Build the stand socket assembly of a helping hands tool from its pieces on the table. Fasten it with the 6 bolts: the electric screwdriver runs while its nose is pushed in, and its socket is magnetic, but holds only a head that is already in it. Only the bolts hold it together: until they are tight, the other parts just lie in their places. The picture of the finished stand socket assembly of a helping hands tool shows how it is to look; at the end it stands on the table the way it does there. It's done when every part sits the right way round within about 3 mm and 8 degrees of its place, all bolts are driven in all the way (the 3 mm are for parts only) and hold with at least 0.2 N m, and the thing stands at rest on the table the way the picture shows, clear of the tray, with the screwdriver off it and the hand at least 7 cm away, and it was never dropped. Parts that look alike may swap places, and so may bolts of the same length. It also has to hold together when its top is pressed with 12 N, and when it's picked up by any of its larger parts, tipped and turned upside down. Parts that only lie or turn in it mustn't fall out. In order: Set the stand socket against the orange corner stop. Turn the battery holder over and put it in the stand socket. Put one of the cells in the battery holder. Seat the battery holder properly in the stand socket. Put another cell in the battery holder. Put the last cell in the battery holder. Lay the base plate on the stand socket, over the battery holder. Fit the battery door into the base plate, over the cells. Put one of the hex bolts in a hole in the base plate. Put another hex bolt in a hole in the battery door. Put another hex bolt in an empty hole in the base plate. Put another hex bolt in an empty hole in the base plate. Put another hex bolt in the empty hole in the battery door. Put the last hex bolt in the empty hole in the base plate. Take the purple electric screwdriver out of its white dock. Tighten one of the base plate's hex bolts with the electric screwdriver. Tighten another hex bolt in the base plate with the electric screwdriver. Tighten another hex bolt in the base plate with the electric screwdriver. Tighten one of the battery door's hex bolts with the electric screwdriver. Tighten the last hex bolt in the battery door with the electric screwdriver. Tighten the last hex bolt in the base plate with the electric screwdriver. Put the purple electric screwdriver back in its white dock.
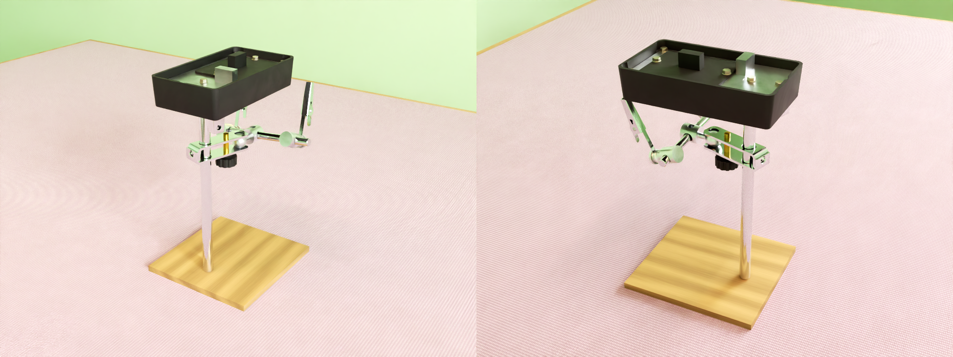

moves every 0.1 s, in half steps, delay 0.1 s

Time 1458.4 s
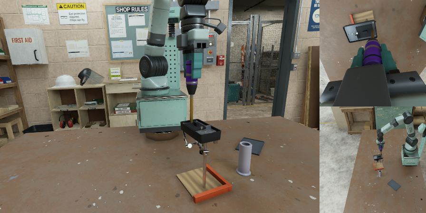C515 R526514383500600501465499594036e508418454

hold
R501506502
R500508500
hold
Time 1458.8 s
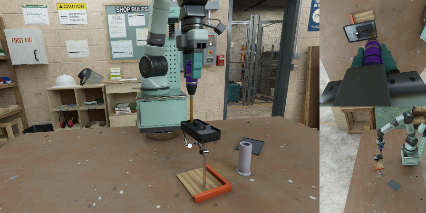C515 R526514384500600501465499594036e508418454

hold
R500506500
R500508500
hold
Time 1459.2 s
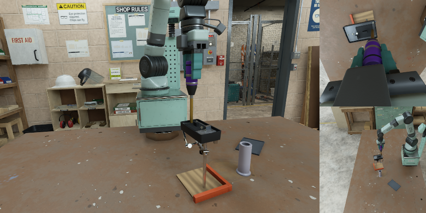C515 R526515384500600501465499594036e508418454

R500508500
R500508500
hold
R500508500
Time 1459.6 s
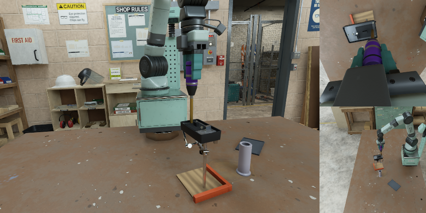C515 R526515383500600501465499594036e508419453

hold
R500508500
hold
R500510500
